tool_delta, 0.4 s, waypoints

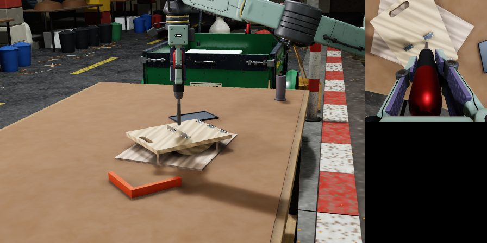R -18 279 1421, -1 100 -1, -4 1 100, 29. Base. Camera 483, -1 28 96, 100 2 0

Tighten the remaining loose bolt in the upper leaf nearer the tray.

R494501495500500500486 B500500500
